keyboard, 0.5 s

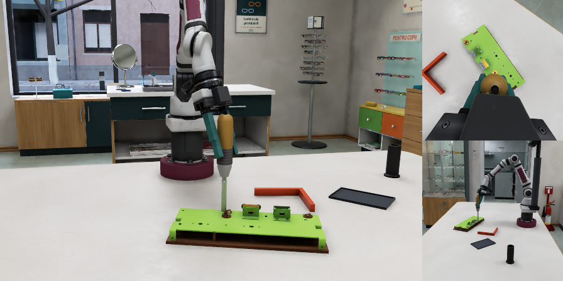R 34 214 918, 26 92 -28, -73 0 -68, 34. Camera 385, 0 20 98, 100 -1 0

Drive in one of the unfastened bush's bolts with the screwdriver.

> r10 x33
